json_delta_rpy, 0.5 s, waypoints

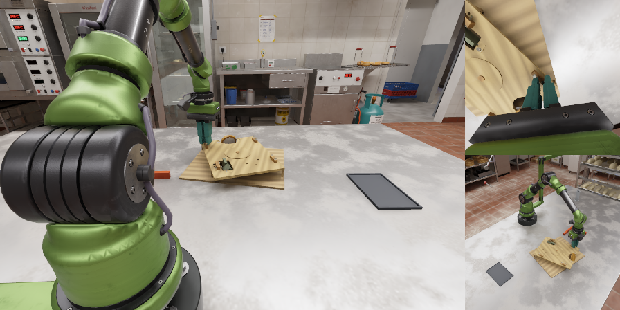R 497 -51 57, 0 0 -100, 35 94 0, 11. Camera -174 -122 314, 90 -2 -43, -3 -100 -1

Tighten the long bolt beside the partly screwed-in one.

{"arm": {"position": {"x": 1.9, "y": -0.6, "z": 1.2}, "rotation": {"roll": 0.0, "pitch": 0.0, "yaw": 16.1}}}
